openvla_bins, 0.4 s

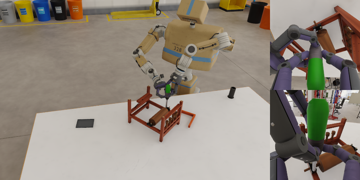R 217 46 1396, 39 70 -60, -91 22 -34, 23, tips 0 -19 129, 0 20 129. L 214 23 1394, -39 84 37, 41 52 -75, 23, tips 0 21 145, 0 -19 145. Base. Camera 1006, 1 -83 -56

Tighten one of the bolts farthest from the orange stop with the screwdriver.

128 131 130 128 128 128 17 128 128 128 128 127 127 128 131 129 128 128 128 17 128 128 128 128 128 128 128 128 128
